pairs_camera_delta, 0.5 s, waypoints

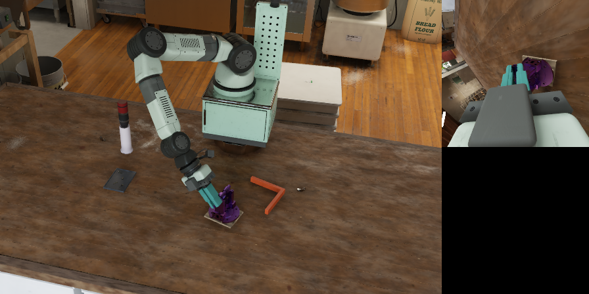R -17 176 1670, 55 82 16, -65 30 70, 10. Camera 1228, 3 -80 -59

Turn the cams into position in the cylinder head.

position x=-2 y=+0 z=+2 rotation rx=-1.4 ry=+0.7 rz=-1.5 grip=-10
